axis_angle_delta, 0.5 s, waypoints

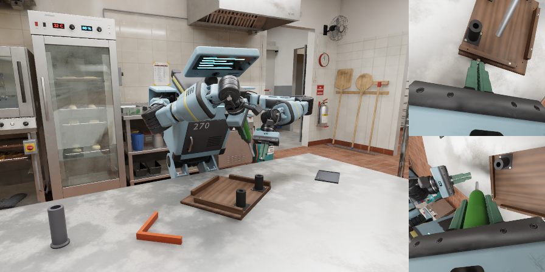R 551 -90 253, -32 56 -77, 45 -62 -64, 33. L 484 55 117, 35 -51 -79, -81 -59 3, 2. Base. Camera 1323 -665 421, -87 45 -19, 46 89 -1

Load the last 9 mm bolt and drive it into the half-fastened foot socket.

right position: 0.0 0.0 0.1; rotation: 0.89 -0.33 -0.31 0.1; gripper: 2.4
left position: -0.1 -3.9 0.4; rotation: -0.30 -0.31 -0.90 6.8; gripper: 0.4
base: 0.0 0.0 0.0
